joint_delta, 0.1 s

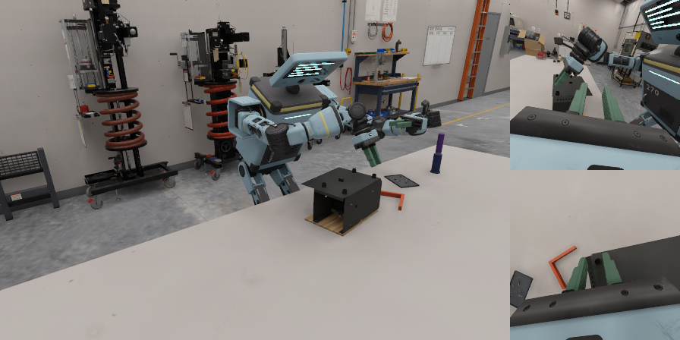R joints 114 12 -70 79 -124 89 51, 662 -31 214, 49 7 -87, 15 -99 0, 28. L joints 92 35 -34 64 -38 93 -69, 579 198 316, -23 -97 1, -97 23 0, 28. Torso joints 362. Base. Camera 1370 -1035 624, -79 50 -35, 55 83 -4

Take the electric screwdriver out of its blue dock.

R500499500499500500500500 L499501500499501500500500 B500506500
